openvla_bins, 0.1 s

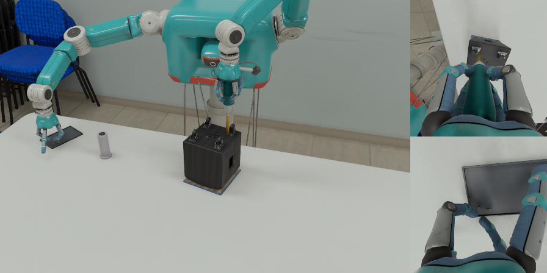R -621 16 1644, 1 84 55, 100 1 -2, 8, tips 0 -11 111, 96 0 109, 0 11 111, -94 0 111. L 76 -128 1320, 1 84 55, 44 49 -75, 26, tips 0 20 122, 20 0 122, 0 -20 122, -21 0 122. Base. Camera 1693, -1 -84 -55

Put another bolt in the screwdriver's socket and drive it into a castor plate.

128 128 128 128 128 128 17 128 128 128 128 128 128 128 128 128 128 128 128 128 128 128 128 128 128 23 128 128 128 128 128 128 128 128 128 128 128 128 128 128 128
